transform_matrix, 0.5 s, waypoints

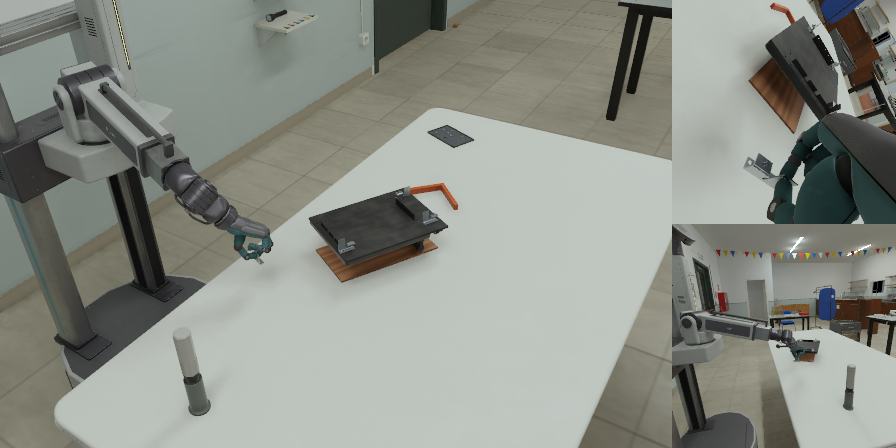R 655 -52 99, 22 -16 -96, 54 84 -1, 0, tips 18 40 103, 20 52 103, 7 33 76, -8 29 69, -17 30 61. Base. Camera 1595 -986 1103, -49 66 -57, 82 57 -4
matrix: -0.810 0.543 0.221 0.655 0.520 0.840 -0.155 -0.052 -0.270 -0.011 -0.963 0.099; gripper: 0.000; thumb: 0.018 0.040 0.103; index: 0.020 0.052 0.103; middle: 0.007 0.033 0.076; ring: -0.008 0.029 0.069; little: -0.017 0.030 0.061
base: 0.000 0.000 0.000

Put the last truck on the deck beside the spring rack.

matrix: -0.967 0.011 0.256 0.677 0.007 1.000 -0.017 0.040 -0.256 -0.015 -0.967 0.141; thumb: 0.019 0.044 0.102; index: 0.021 0.049 0.101; ring: -0.008 0.029 0.068; little: -0.016 0.031 0.062
